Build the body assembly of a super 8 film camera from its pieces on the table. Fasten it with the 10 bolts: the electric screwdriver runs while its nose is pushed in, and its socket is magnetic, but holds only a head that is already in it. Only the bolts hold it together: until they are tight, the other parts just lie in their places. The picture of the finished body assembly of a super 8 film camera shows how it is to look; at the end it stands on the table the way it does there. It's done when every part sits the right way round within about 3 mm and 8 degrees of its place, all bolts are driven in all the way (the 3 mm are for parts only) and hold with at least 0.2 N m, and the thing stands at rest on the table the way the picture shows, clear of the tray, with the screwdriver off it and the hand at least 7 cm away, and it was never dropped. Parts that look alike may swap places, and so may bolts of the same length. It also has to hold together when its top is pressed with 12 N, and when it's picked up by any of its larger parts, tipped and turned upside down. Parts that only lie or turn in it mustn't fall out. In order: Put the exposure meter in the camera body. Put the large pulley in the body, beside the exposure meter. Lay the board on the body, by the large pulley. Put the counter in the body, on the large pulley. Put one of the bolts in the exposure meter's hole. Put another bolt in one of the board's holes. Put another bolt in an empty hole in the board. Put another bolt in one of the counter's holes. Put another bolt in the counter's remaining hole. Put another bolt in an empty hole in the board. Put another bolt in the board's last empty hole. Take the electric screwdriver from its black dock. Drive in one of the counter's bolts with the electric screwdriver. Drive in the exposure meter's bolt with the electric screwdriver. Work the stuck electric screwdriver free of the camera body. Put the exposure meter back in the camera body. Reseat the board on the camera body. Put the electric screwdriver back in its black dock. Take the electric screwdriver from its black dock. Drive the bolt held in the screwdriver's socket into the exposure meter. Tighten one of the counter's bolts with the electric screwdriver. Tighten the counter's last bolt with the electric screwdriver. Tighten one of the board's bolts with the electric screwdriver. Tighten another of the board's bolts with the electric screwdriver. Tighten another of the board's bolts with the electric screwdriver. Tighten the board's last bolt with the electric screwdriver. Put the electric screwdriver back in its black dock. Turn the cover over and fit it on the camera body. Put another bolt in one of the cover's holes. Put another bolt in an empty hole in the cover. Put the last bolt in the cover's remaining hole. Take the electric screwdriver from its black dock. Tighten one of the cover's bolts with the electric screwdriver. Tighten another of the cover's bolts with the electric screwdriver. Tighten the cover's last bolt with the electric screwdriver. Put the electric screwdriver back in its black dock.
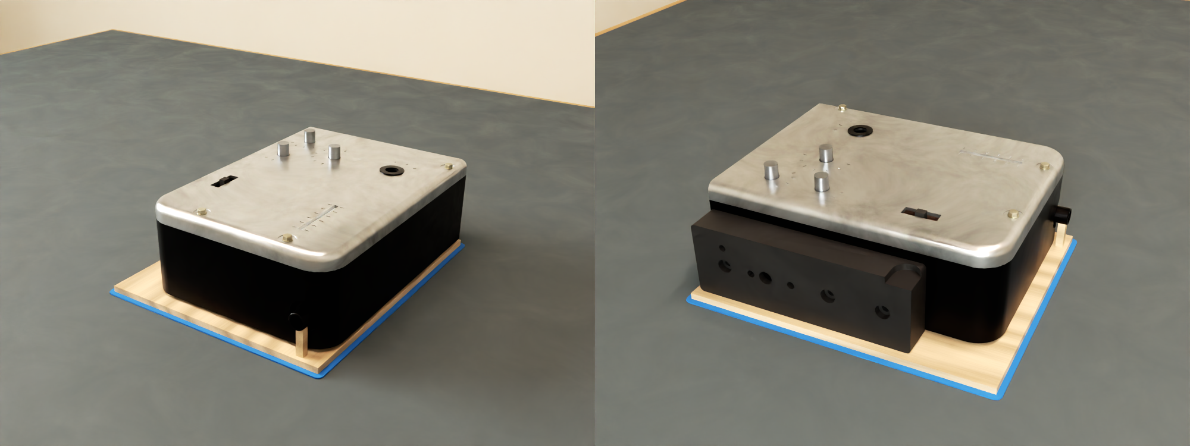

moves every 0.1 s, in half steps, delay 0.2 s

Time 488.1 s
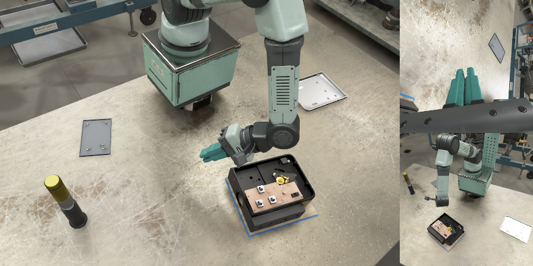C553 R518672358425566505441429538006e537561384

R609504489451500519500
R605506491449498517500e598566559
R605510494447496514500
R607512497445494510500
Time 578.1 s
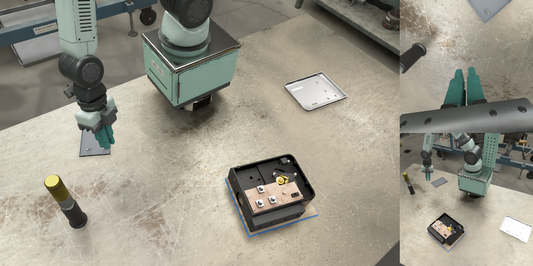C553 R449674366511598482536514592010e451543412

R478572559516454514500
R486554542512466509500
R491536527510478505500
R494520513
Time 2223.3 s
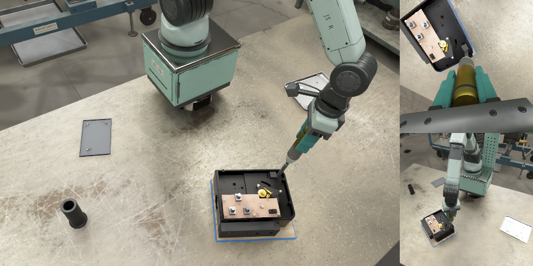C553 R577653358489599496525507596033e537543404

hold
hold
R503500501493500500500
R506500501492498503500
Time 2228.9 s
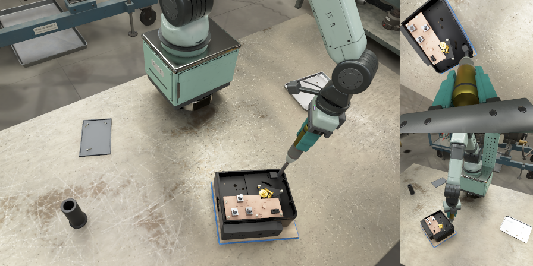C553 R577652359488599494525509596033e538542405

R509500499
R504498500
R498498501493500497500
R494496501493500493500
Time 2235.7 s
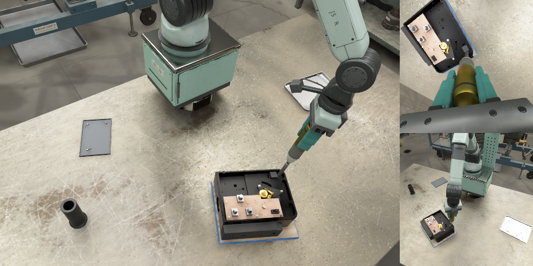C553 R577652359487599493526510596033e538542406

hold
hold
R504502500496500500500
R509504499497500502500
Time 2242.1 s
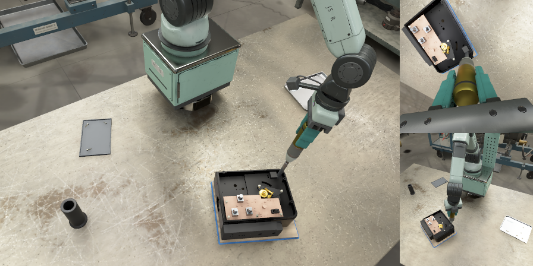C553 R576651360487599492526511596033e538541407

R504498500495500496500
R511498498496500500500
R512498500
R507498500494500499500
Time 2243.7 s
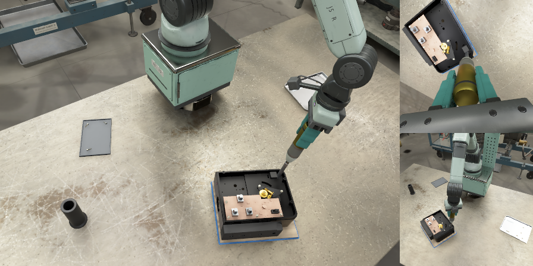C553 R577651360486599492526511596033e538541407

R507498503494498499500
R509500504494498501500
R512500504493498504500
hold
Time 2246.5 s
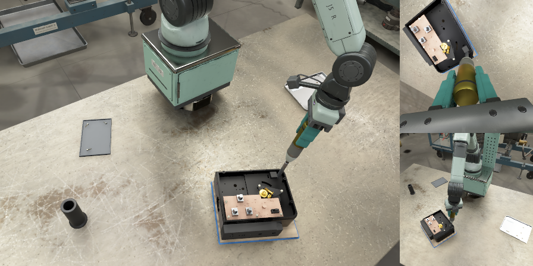C553 R577651360485598491525513596033e539541408

R504500500
R498498501494498494500
R494498501495498492500
R493496500496500490500
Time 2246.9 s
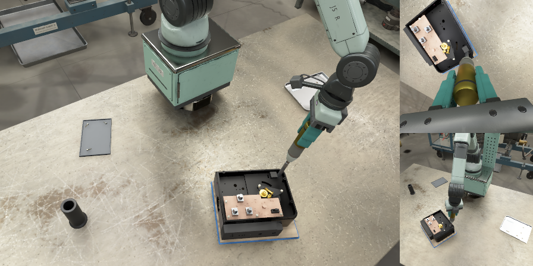C553 R577651360485598491525513596033e539542408

R494496499496500490500
hold
R504498500496498498500
R509500499496498500500
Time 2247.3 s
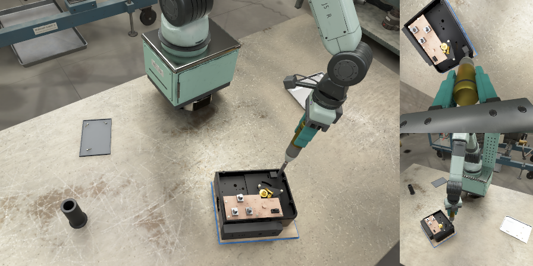C553 R575650360489599491526512596033e536540408

R510500501496500500500
R507500500494500499500
hold
hold
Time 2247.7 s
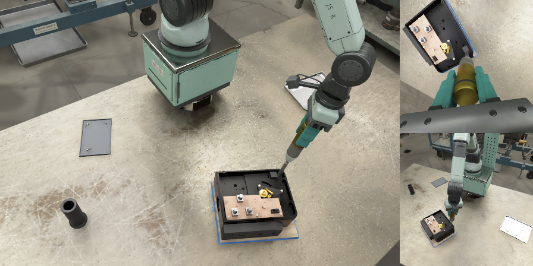C553 R576650360487599491525512596033e537541408

R503498501
hold
hold
hold
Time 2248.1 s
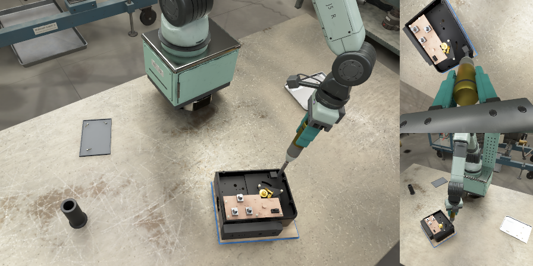C553 R576650360487599491525513596033e538540408

R504498500
hold
hold
hold
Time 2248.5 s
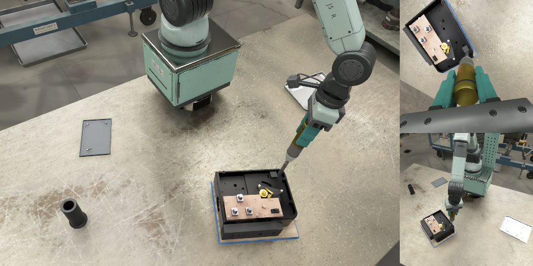C553 R576650360487599490525513596033e538540408

R504500500496500498500
R503498498499500498500
hold
R502496499499498498500
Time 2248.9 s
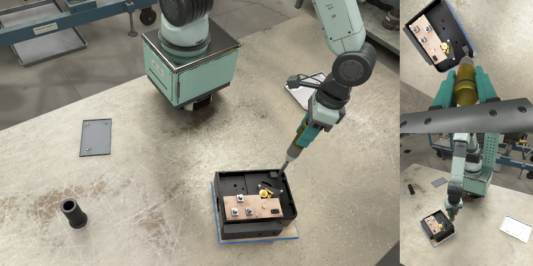C553 R576650360487599491525512596033e538541408

hold
R502498499
R503498501499500498500
hold
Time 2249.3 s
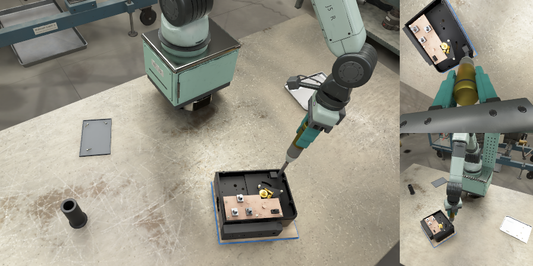C553 R576650360487599492525511596033e537541407

hold
hold
hold
hold
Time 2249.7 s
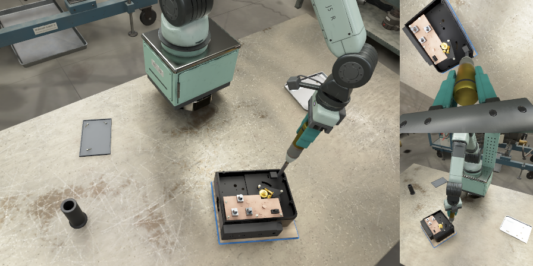C553 R576650360487599492525511596033e537541407

hold
R500498500500500496500
R499498498503500493500
R500498500
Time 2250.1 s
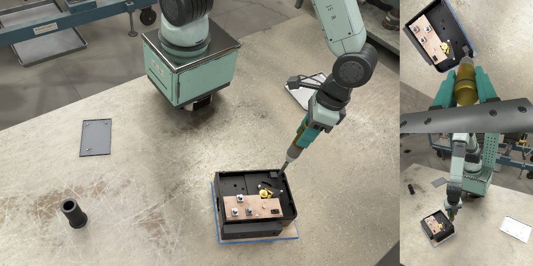C553 R576650360487599492525511596033e537541407

R503498501502500496500
hold
hold
R501500502
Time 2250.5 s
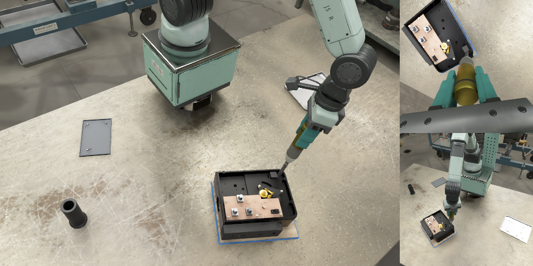C553 R576650359488599493525510596033e536541407

hold
hold
R501500502502500496500
hold
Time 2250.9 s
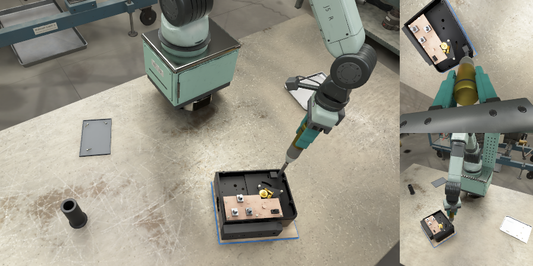C553 R576650359489599493525510596033e536541407

R501502502502500496514
R501502502502500496510
hold
hold
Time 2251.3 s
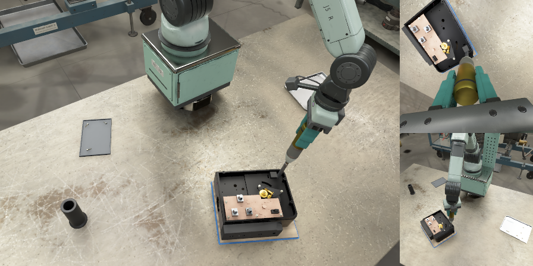C553 R576650359489599493525510596036e536541407

hold
hold
hold
hold
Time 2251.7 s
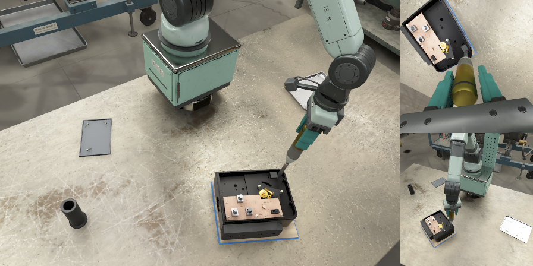C553 R576650359490599494525508596042e536541406

hold
hold
hold
hold
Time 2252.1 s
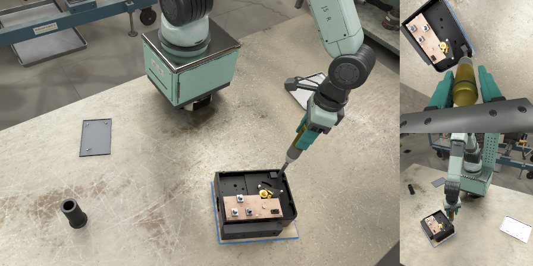C553 R576650359490599494525508596042e536541406

hold
hold
hold
hold
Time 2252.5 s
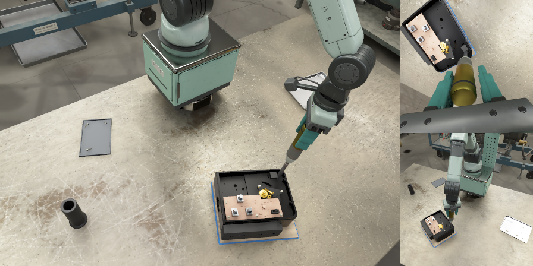C553 R576650359490599494525508596042e536541406

hold
hold
hold
hold
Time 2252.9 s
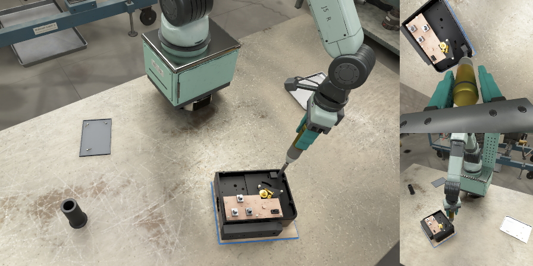C553 R576650359490599494525508596042e536541406

hold
hold
hold
hold
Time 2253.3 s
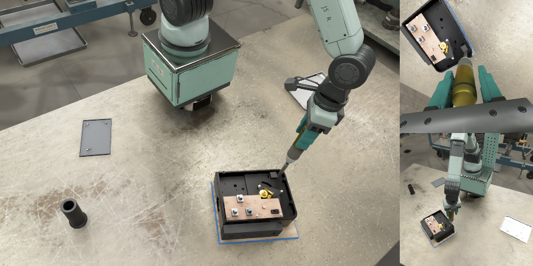C553 R576650359490599494525508596042e536541406

hold
hold
hold
hold
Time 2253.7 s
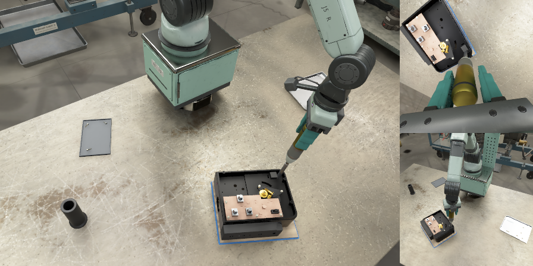C553 R576650359490599494525508596042e536541406

hold
hold
hold
hold
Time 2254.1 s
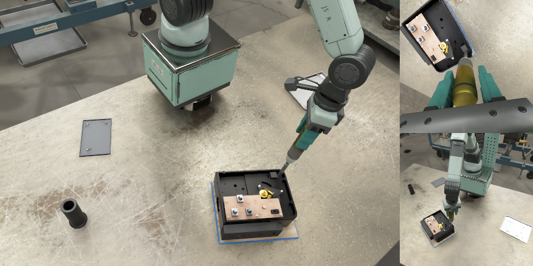C553 R576650359490599494525508596042e536541406

hold
hold
hold
hold
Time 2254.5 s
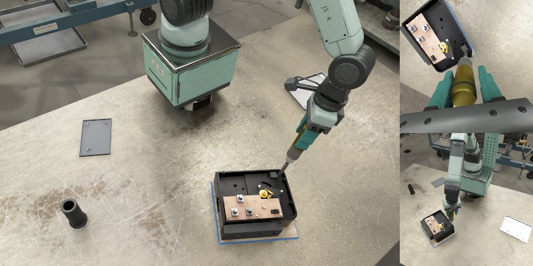C553 R576650359490599494525508596042e536541406

hold
hold
hold
hold
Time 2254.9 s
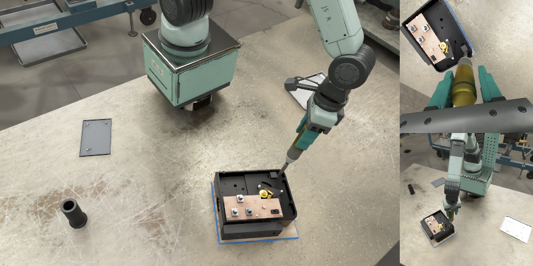C553 R576650359490599494525508596042e536541406

hold
hold
hold
hold
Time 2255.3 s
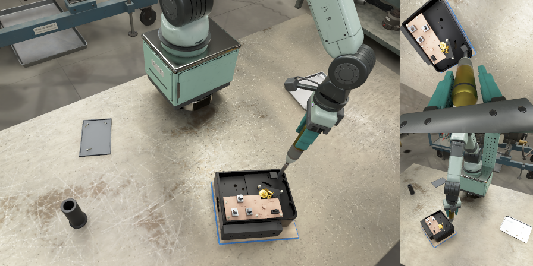C553 R576650359490599494525508596042e536541406

hold
hold
hold
hold
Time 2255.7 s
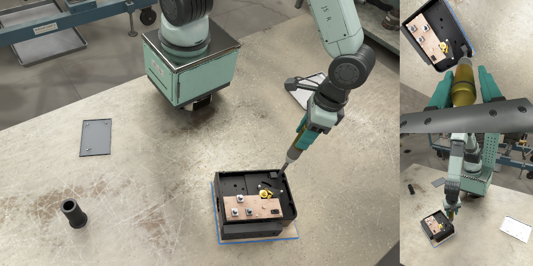C553 R576650359490599494525508596042e536541406

hold
hold
hold
hold
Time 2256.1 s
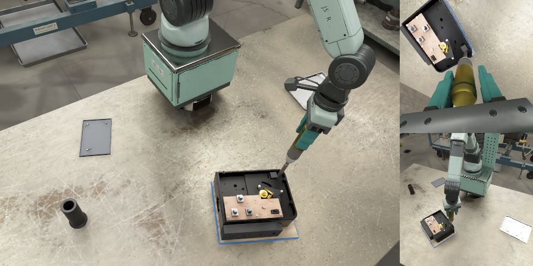C553 R576650359490599494525508596042e536541406

hold
hold
hold
hold
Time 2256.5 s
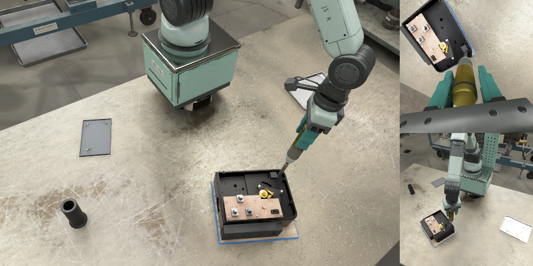C553 R576650359490599494525508596042e536541406

hold
hold
hold
hold
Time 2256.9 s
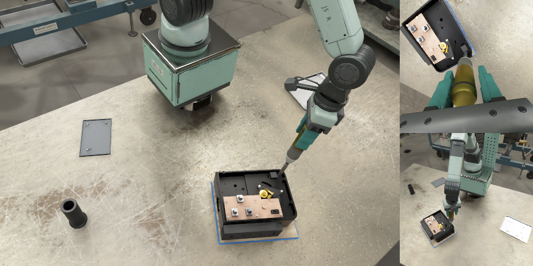C553 R576650359490599494525508596042e536541406

hold
hold
hold
hold
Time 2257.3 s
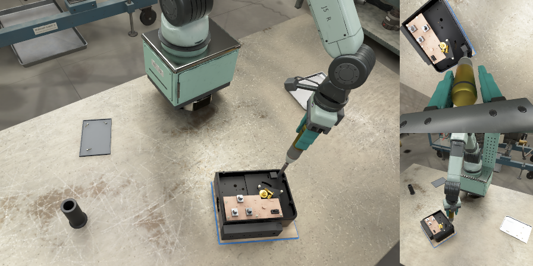C553 R576650359490599494525508596042e536541406

hold
hold
hold
hold
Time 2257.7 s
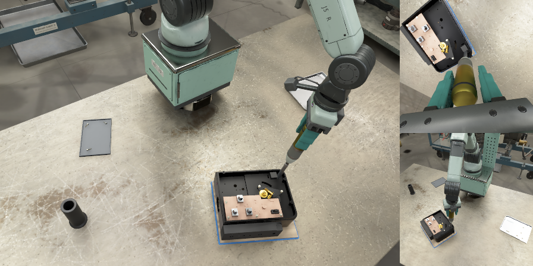C553 R576650359490599494525508596042e536541406

hold
hold
hold
hold
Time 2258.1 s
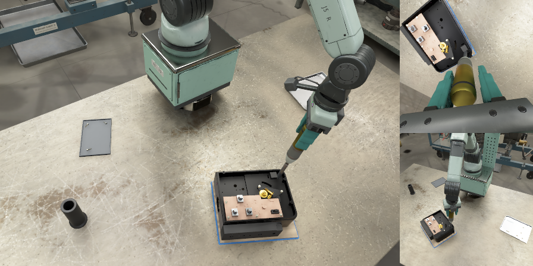C553 R576650359490599494525508596042e536541406

hold
hold
hold
hold
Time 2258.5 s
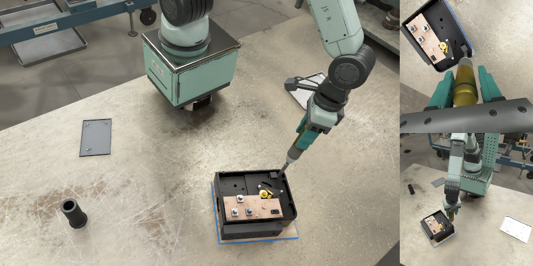C553 R576650359490599494525508596042e536541406

hold
hold
hold
hold
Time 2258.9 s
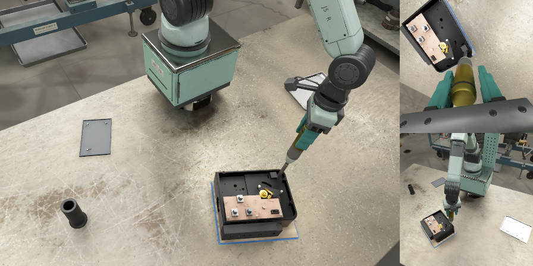C553 R576650359490599494525508596042e536541406

hold
hold
hold
hold
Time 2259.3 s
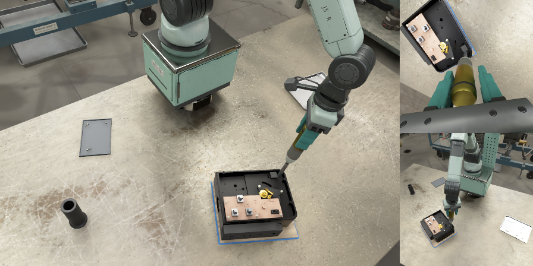C553 R576650359490599494525508596042e536541406

hold
hold
hold
hold
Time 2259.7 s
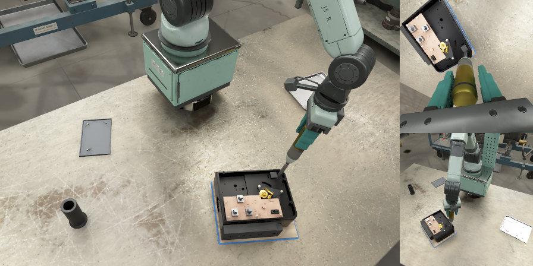C553 R576650359490599494525508596042e536541406

hold
hold
hold
hold
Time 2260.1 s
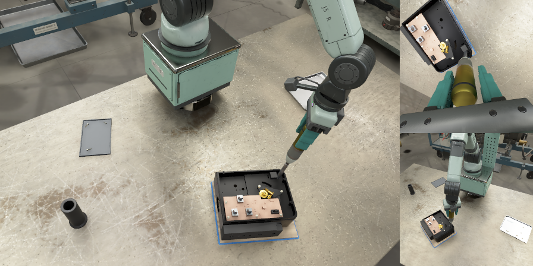C553 R576650359490599494525508596042e536541406

hold
hold
hold
hold
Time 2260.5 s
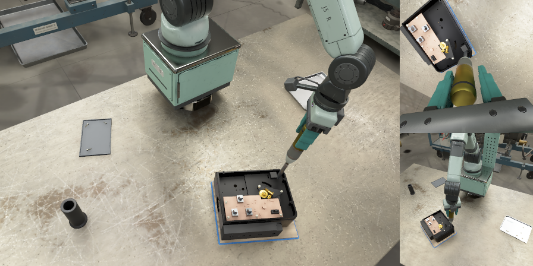C553 R576650359490599494525508596042e536541406

hold
hold
hold
hold
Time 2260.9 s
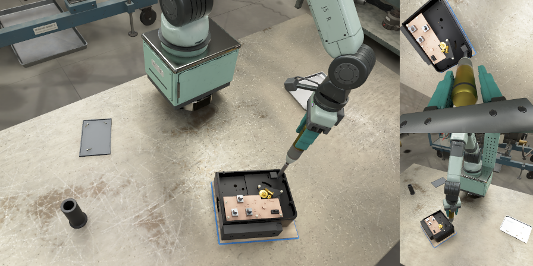C553 R576650359490599494525508596042e536541406

hold
hold
hold
hold
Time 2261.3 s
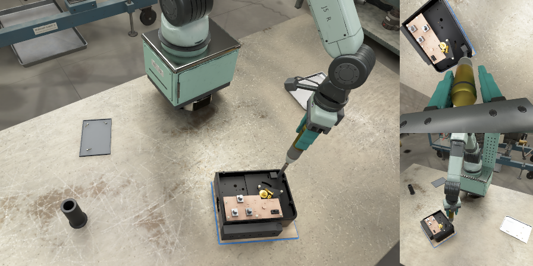C553 R576650359490599494525508596042e536541406

hold
hold
hold
hold
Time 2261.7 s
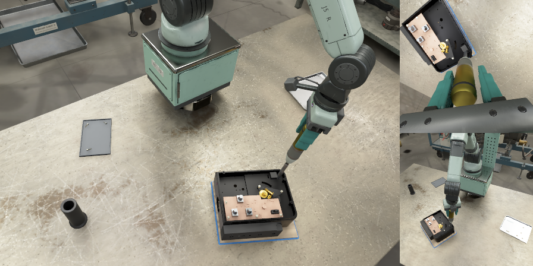C553 R576650359490599494525508596042e536541406

hold
hold
hold
hold
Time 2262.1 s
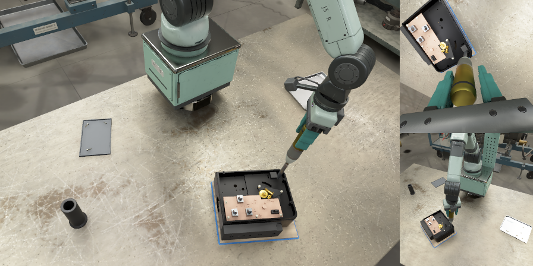C553 R576650359490599494525508596042e536541406

hold
hold
hold
hold
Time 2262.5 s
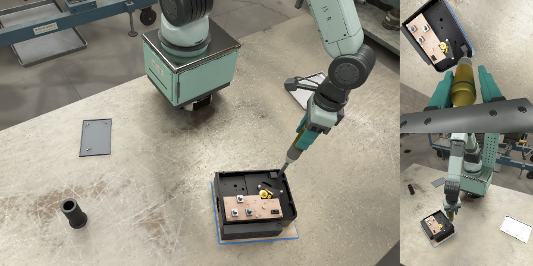C553 R576650359490599494525508596042e536541406

hold
hold
hold
hold
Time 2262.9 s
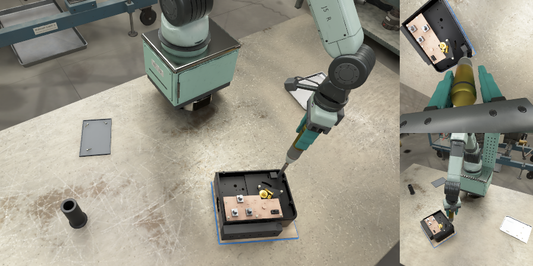C553 R576650359490599494525508596042e536541406

hold
hold
hold
hold
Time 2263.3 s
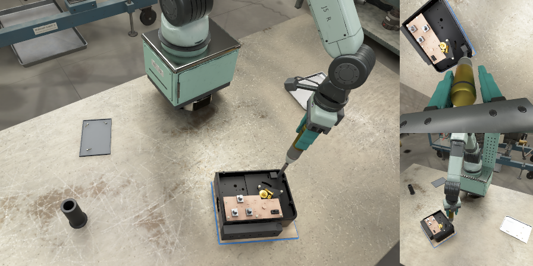C553 R576650359490599494525508596042e536541406

hold
hold
hold
hold
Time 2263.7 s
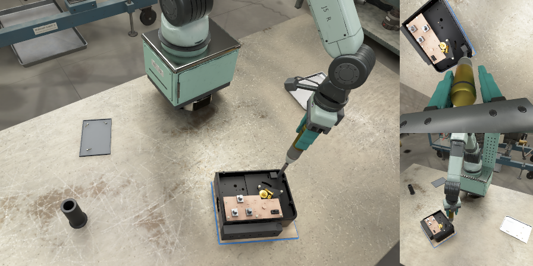C553 R576650359490599494525508596042e536541406

hold
hold
hold
hold
